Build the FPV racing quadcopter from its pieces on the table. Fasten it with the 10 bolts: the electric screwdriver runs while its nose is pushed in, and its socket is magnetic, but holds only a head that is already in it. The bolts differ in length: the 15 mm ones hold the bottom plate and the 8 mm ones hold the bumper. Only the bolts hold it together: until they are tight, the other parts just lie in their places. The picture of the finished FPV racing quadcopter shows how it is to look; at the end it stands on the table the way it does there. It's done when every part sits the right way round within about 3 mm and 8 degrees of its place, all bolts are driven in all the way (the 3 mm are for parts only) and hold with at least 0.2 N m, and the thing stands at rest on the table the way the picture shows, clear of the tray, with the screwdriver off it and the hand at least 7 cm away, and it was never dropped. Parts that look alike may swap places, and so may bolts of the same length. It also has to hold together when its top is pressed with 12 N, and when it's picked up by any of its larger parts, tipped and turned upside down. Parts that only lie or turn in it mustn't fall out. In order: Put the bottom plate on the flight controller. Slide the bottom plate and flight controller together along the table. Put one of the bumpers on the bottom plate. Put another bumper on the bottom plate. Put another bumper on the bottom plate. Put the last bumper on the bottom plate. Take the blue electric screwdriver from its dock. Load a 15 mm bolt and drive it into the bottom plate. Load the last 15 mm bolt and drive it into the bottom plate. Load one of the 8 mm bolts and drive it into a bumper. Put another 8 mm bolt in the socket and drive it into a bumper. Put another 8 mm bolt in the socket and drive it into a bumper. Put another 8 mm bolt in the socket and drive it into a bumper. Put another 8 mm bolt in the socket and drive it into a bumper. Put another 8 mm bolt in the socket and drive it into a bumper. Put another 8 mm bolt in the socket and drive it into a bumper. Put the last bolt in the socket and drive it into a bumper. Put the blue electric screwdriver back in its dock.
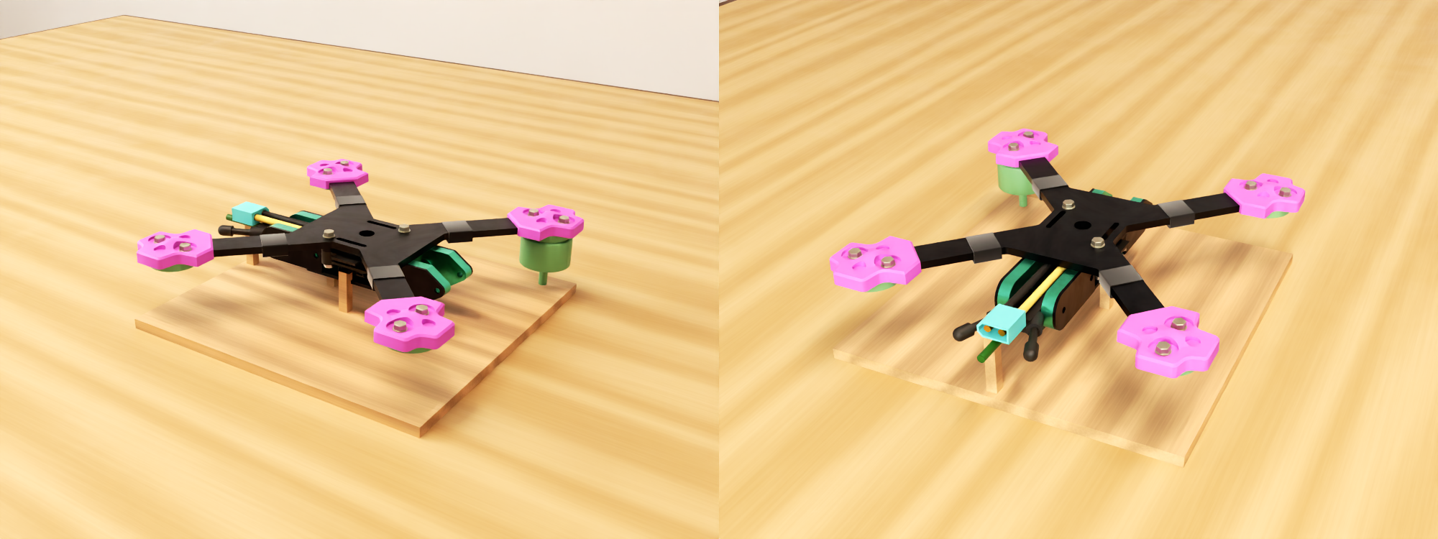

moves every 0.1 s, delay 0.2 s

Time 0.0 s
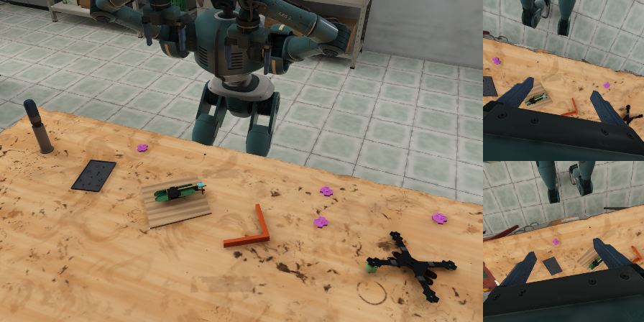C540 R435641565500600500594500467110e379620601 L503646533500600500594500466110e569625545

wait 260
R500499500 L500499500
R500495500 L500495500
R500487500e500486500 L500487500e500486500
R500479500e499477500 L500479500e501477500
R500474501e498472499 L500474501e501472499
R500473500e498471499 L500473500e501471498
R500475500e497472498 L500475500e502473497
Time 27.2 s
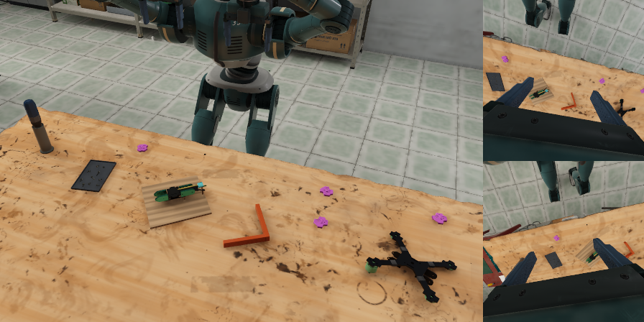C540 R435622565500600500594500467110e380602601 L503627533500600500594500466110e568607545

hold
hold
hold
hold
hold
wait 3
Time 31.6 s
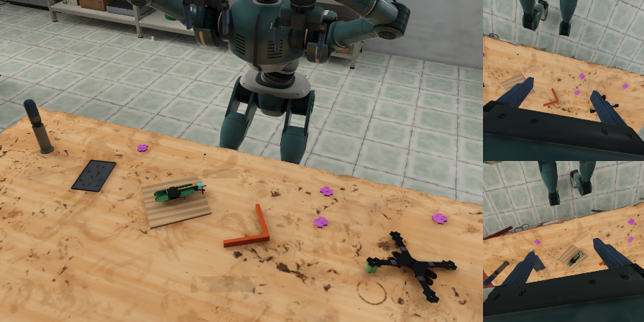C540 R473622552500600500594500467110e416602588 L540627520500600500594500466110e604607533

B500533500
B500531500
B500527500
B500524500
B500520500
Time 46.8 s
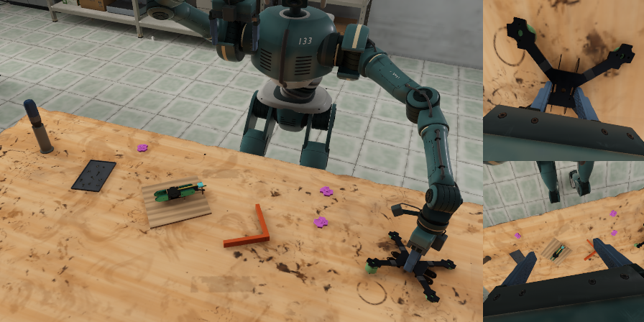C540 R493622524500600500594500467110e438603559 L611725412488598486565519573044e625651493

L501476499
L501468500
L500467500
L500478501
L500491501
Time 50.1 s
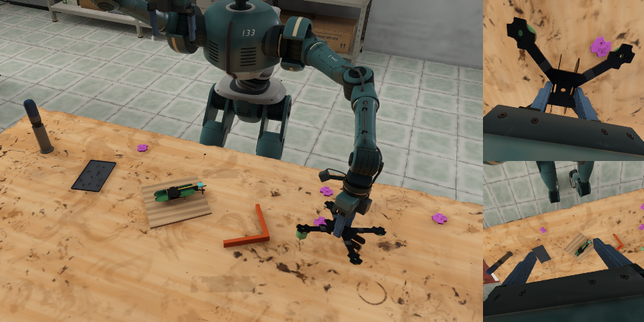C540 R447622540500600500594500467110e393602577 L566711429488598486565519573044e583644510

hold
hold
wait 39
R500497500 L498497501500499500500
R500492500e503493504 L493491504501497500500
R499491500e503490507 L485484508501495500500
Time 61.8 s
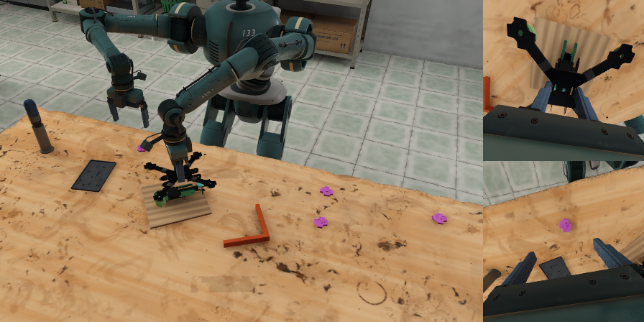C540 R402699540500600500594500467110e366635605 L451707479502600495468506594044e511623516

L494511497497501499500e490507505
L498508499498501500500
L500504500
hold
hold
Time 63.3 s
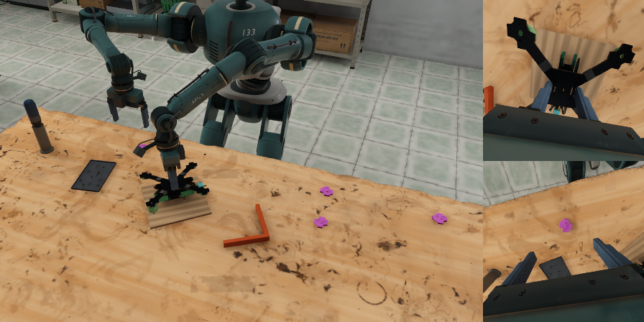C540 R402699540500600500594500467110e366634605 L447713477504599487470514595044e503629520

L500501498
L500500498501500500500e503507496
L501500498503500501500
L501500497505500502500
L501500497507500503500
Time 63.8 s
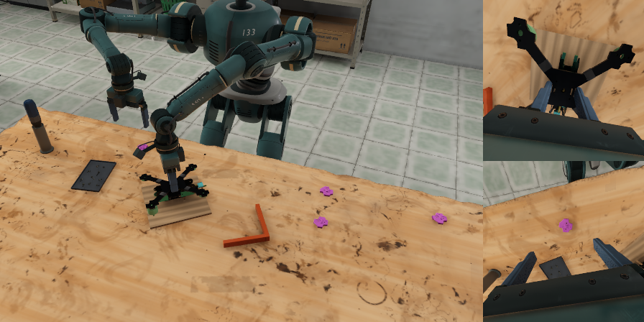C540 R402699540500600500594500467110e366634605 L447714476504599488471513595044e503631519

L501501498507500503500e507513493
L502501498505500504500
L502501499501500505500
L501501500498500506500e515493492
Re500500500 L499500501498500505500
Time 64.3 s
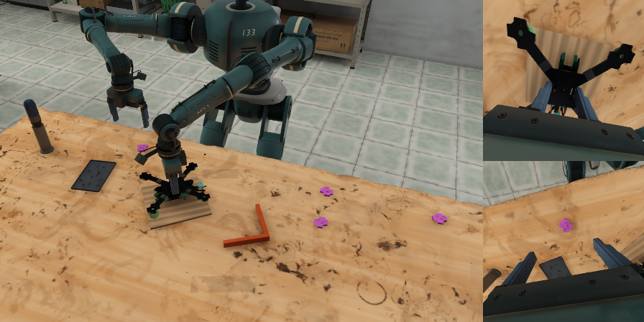C540 R402699540500600500594500467110e366634605 L447715475499600499470500595044e507636516

L498499500499500503500e507500495
hold
L499502500501500499500
L497499499501500497500e493511502
L498500499501500495500
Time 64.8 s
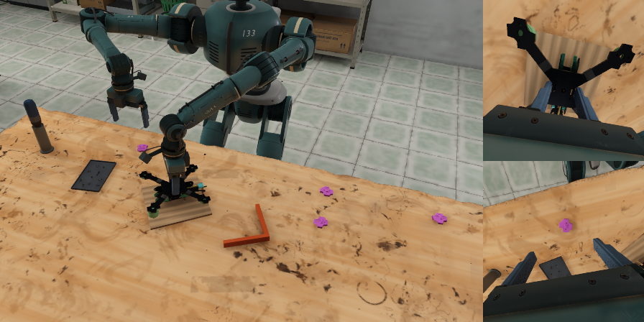C540 R402699540500600500594500467110e366635605 L447715475492600497470500595044e512635513

L499502499502500495500
L499503500501500496500
L499503500
L499504500e499509500
Re500500500 L499505500
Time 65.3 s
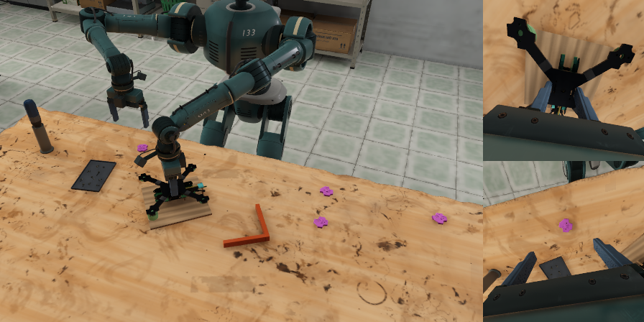C540 R402699540500600500594500467110e366635605 L446716475500600500470500595044e506642516

L500505501
L500504501
L500506501
L500503500501500500500
L500502500
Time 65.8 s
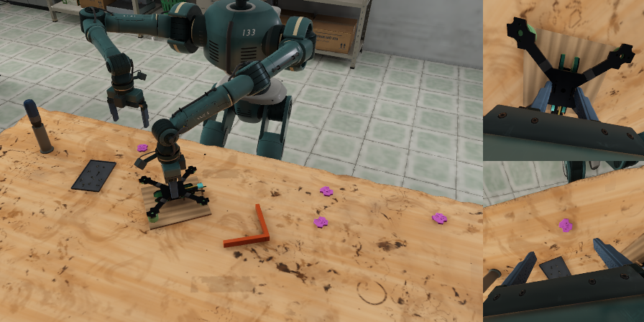C540 R402699540500600500594500467110e366634605 L446719475500600499470500595044e506643516

hold
hold
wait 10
L500503500500500500514
hold
hold
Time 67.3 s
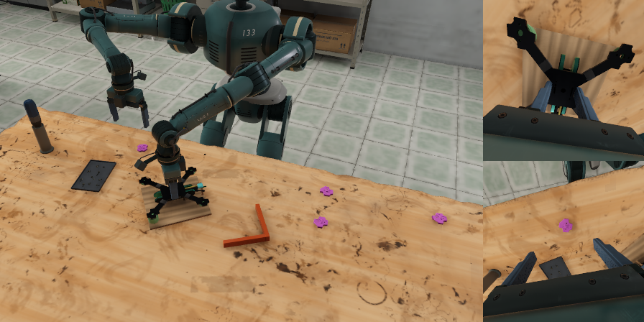C540 R402699540500600500594500467110e366635605 L446719475500600500470500595045e506644516

hold
L500499500
L500491501
L499482500
L499476500
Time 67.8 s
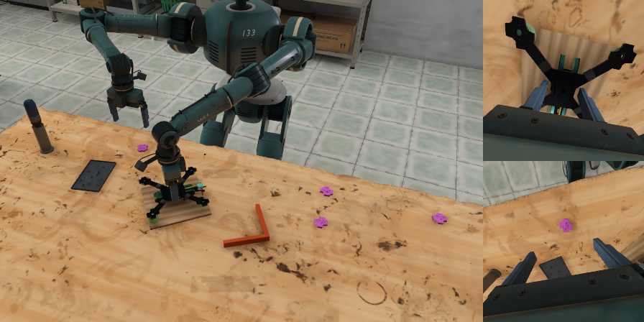C540 R402699540500600500594500467110e366635605 L446720475500600500470500595058e506645516

L500475501
L500482500
hold
hold
hold
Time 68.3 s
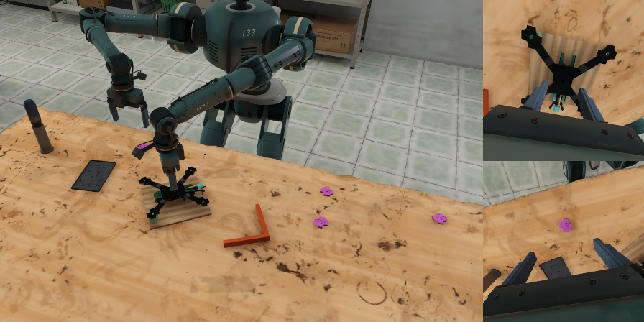C540 R402699540500600500594500467110e366635605 L446709475500600500470500595058e508638515

hold
hold
L500500500
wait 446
L501507500500499500500
L501516499501498500500
L501520499
L501517499500499500500
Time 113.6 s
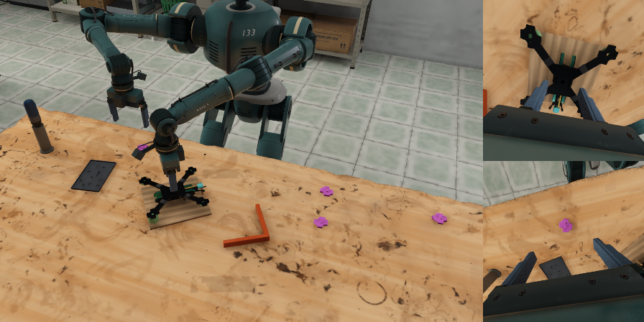C540 R402699540500600500594500467110e366635605 L446712475500600501468499595058e507640515

L501513499
L500510500
L499506500
hold
hold
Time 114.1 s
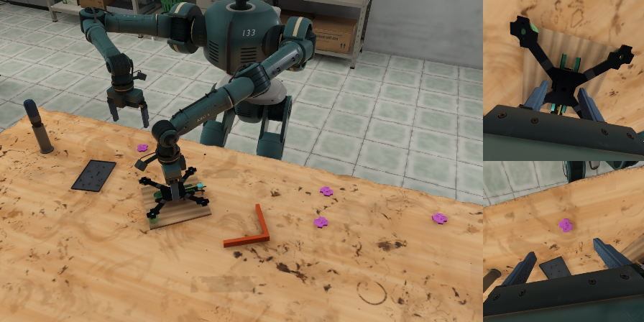C540 R402699540500600500594500467110e366635605 L446719475500600501468499595058e506645516

L500500501500500500460
L500500500500500500460
L500500500500500500460
L500500500500500500490
L500500500500499500490
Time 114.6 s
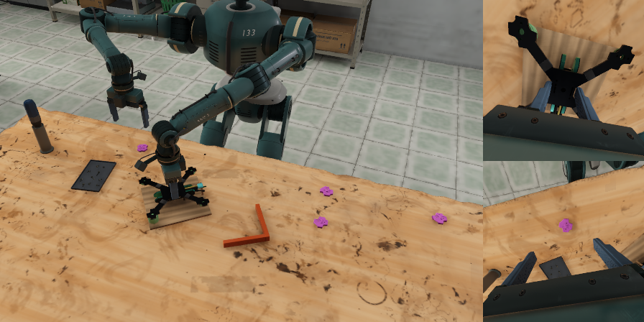C540 R402699540500600500594500467110e366635605 L446719475500600501468499595044e506645516

L500500500500499500490
L500500500500499500490
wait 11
L501500501500500500500
L502500503500501500500
L504501508500504500500
L506501514500506499500
L508501517500507499500
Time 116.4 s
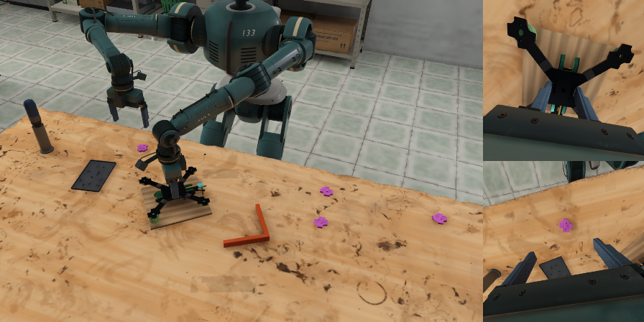C540 R402699540500600500594500467110e366635605 L447719476499600500470499595044e508643514

L509501518501508500500
L510501517501509500500
L509500517501509499500e510486497
L509500517501508499500
L508500517500508500500
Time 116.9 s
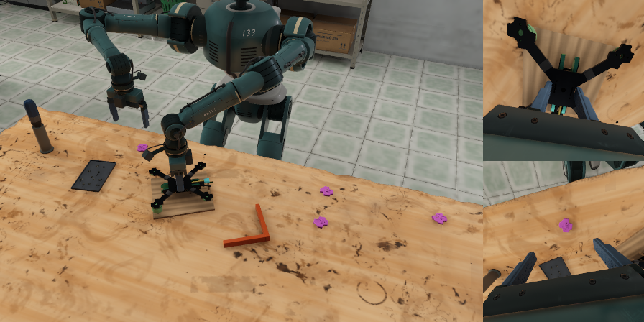C540 R402699540500600500594500467110e366635605 L451719484499600500483500599044e515637511

L508500516500508500500
L508500517500508499500
L508500517500507499500
L508500517501508499500
L509500516501508500500
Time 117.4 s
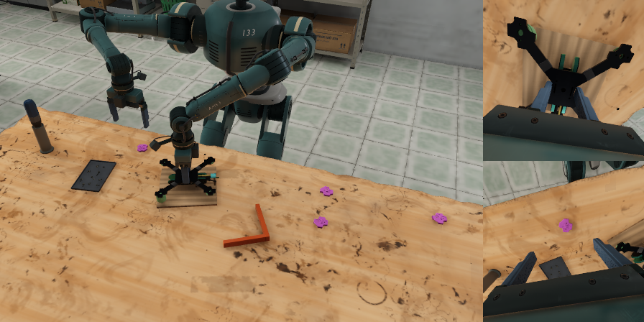C540 R402699540500600500594500467110e366634605 L455719493500600500498500600043e520631510

L509500517500508500500
L509500517500508499500e504491501
L508501517500508499500
L507501514501507500500
L506501510501505500500
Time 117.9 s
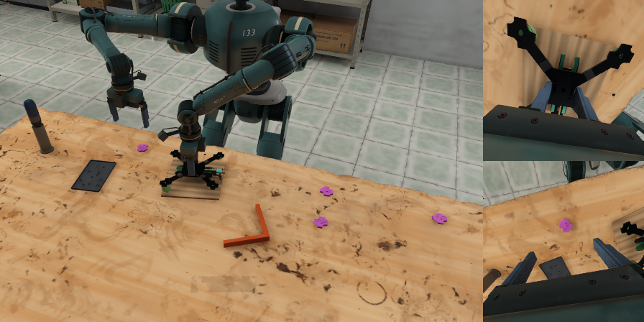C540 R402699540500600500594500467110e366635605 L460719503500600500514500599043e525626509

L504500506500503499500
hold
hold
hold
hold
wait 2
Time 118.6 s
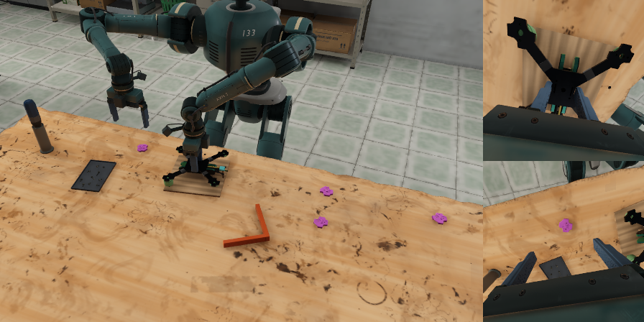C540 R402699540500600500594500467110e366635605 L462719506500600500519499598043e526625509

hold
L500501500500500500515
L500501500500500500514
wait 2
L500494500
L500484499
L500477499
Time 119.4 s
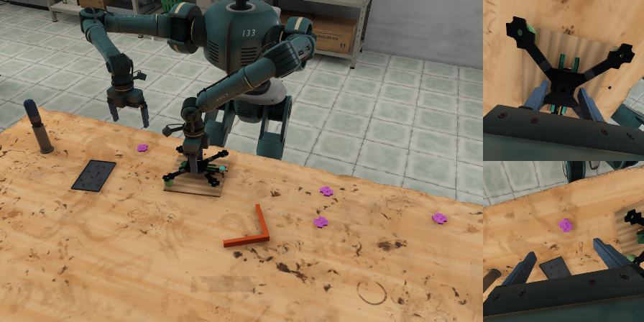C540 R402699540500600500594500467110e366635605 L462719506500600501519499598057e526624509

L501476500e505485503
L500480500
L500490500
R500500500 L500498500
hold
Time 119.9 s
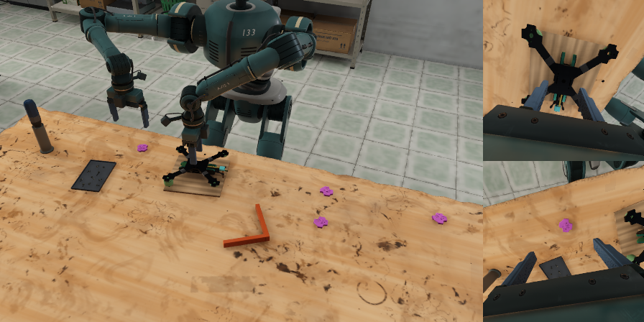C540 R402699540500600500594500467110e366634605 L462708506500600500519500598057e528619510

hold
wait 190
R500501500500500500495 L500499500
R500504501500502500500 L500495500
R501508502500504500486 L501489499
R502515502500507500500 L504485493
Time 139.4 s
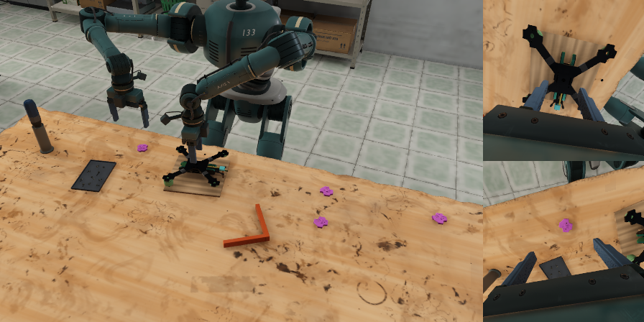C540 R402699540500600500594500466105e366635605 L462708506500600501519499598057e529618510

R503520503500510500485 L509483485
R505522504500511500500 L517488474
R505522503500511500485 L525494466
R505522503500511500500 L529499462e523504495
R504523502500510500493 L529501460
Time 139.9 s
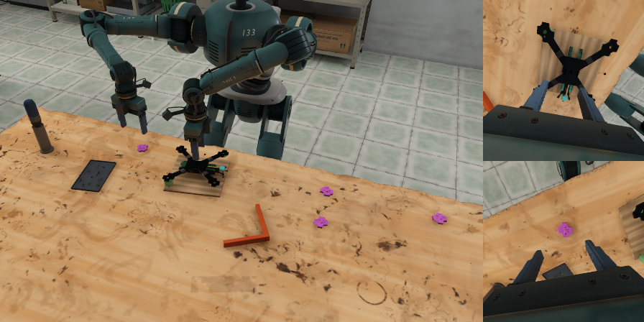C540 R404709542500600500587500451077e366638603 L468700497500600500519500598057e537617509

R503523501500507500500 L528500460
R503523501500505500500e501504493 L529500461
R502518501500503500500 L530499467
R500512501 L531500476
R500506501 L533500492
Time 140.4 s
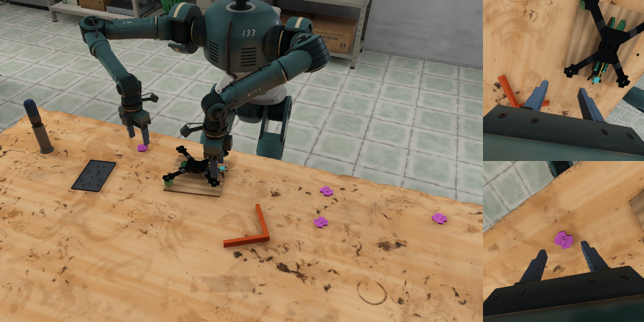C540 R406721543500600501579500439066e366642600 L484700476500600501519499598057e549620506

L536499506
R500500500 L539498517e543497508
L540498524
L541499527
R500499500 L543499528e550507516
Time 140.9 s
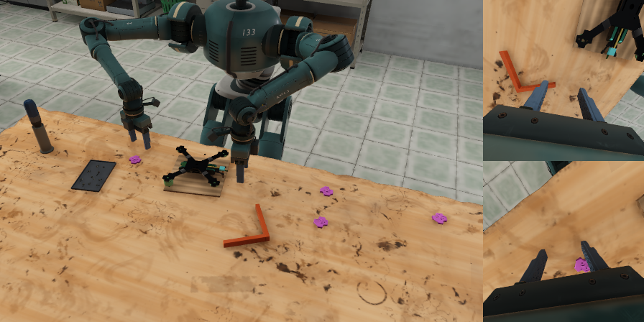C540 R406724543500600501579500438066e366643600 L504700477500600500519500598057e570620510

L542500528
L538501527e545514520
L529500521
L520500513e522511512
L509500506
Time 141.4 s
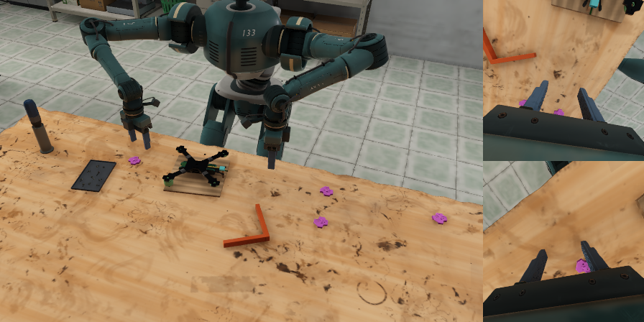C540 R406724543500600501579500438066e366643600 L526700492500600500519500598057e594625520

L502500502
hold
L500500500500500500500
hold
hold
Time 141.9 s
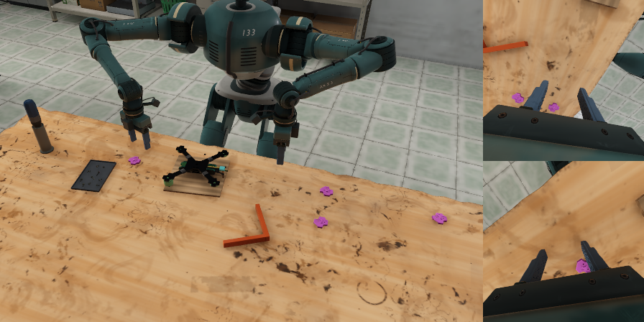C540 R406724543500600501579500438066e366643600 L530700494500600500519500598057e597626522

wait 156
R500499500
R499491497500498500500
R499483492500496500500
R497485479500490500500
R496494468500484500500
R495500463500481500500
R495504466500482500500e510499473
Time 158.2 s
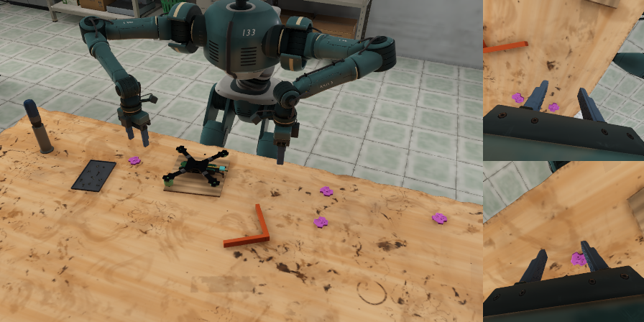C540 R405718536500600500585500448066e368641595 L530699494500600500519500598057e597626522

R496511476499487500500
R497517489499493500500
R498514497
R500505499
hold
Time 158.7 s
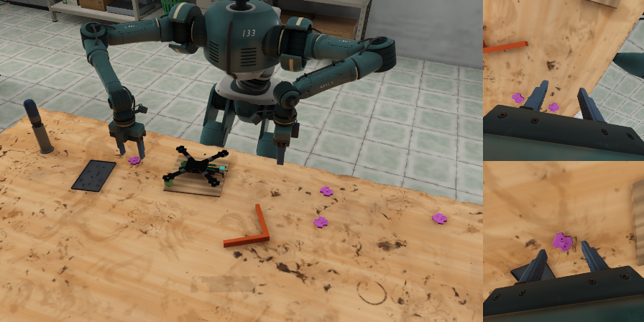C540 R403724523500600500595500470066e371643586 L530699494500600500519500598057e597627522

R500500500
hold
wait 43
R500501500500499500500
R500502500500497500500
R500503500500495500500
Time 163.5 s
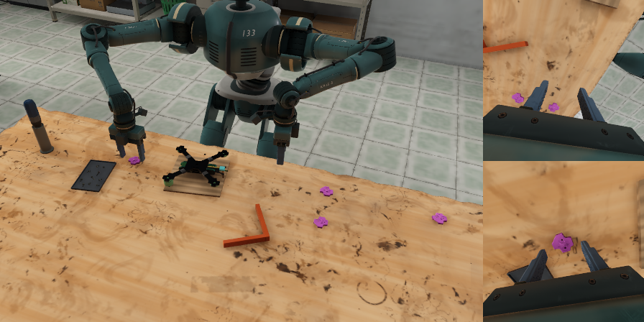C540 R403724523500600500595500470066e371643586 L530700494500600500519500598057e597627522

R500504501500494501500
R500505501500494501500
R500506501500494500500
R500506501
R500505501500498500500
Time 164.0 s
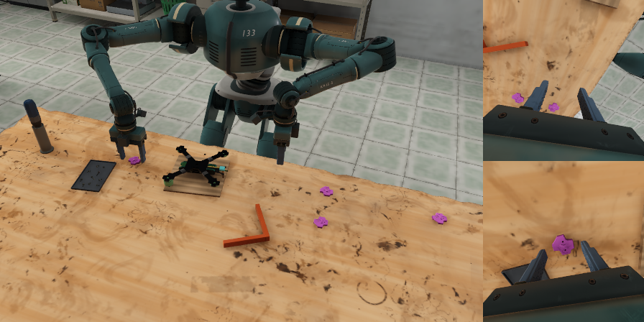C540 R403727524500600500598500481066e371644585 L530700494500600500519500598057e597627522

R500504500
R499504500
R499504500
R500504500
R500500500
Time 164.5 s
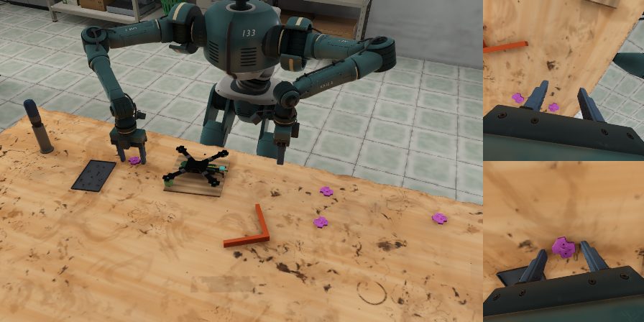C540 R403729524500600500598500482066e371645585 L530700494500600500519500598057e597627522

hold
hold
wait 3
R500500500500500500460
R500500500500500500460
R500500500500500500460
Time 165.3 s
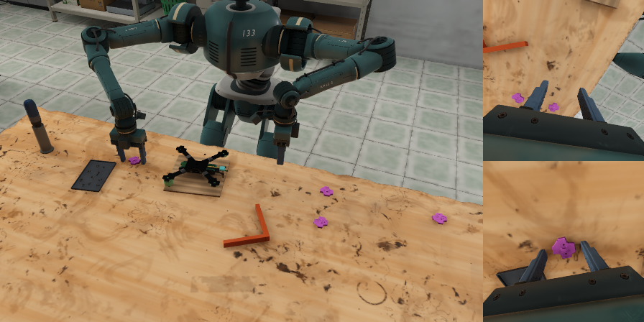C540 R403729524500600500598500482065e371645585 L530700494500600500519500598057e597627522

R500500500500500500460
R500500500500500500460
R500500500500500500490
R500500500500500500490
R500500500500500500490
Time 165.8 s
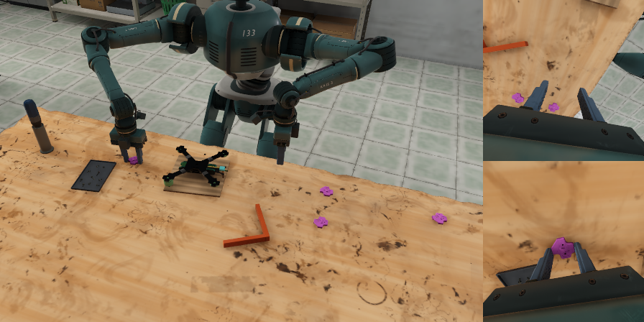C540 R403729524500600500598500482041e371645585 L530700494500600500519500598057e597627522

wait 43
R500497500 L500497500
R500492500 L500492500
R502484498500504500500 L501489496500505500500
R505474495500510500500 L503490488500515500500
R511469489500518500500 L506496480500525500504
R517467483500528500500 L509504474500533500500
R523471477501536500500 L511509469500538500500e496505495
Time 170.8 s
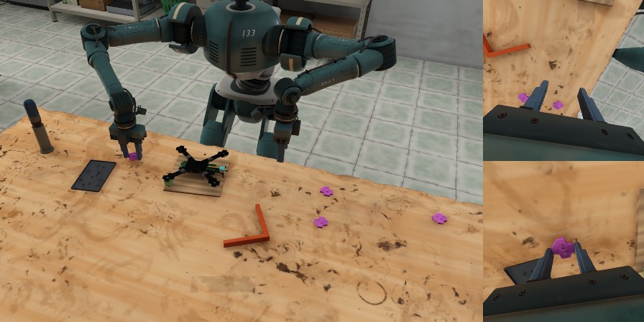C540 R404720522500600500596500472041e372641585 L531695491500600500534500594058e597627522

R528479473501538500500 L511511468500540500500
R531487470500539500500 L512512468500542500500
R534494469499540500500e526495466 L512512468500542500500
R536498468499539500500 L512511470499542500500
R536499467499539500500 L512511473499542500500
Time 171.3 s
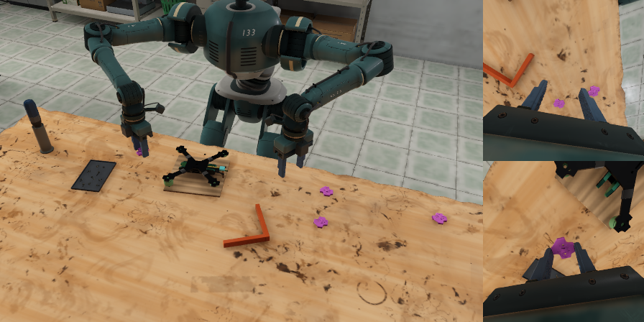C540 R417708510500600501562501422041e380637572 L536700475500600501585500553061e595630519

R534500469500538500500 L514512480500542500500
R531502472500534500500 L516511490500542500500e503505502
R523505479499525500500e525503482 L519511500499542500504
R511508491499512500500 L521511510499542500500
R503507498 L522511518500542500500
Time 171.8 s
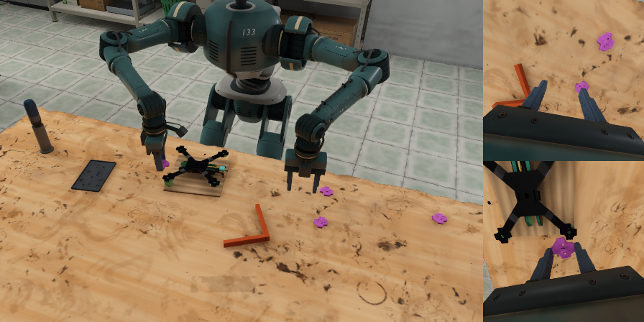C540 R438709492500600502490502400041e401638553 L545707463500600500595500469061e595634518

L523512523500541500500
L524511525500541500500
L525511525500542500500
L523511524500541500500
L522512524500539500500
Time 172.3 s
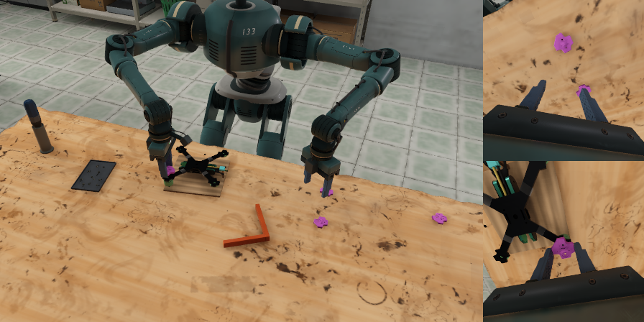C540 R440711491500600501484501401041e401638552 L556713473500600499551500414065e605638527

L519514521500534499500
L515517516500527499500
L510517510501518500500
L505516505501508500500
L501510500e500505500
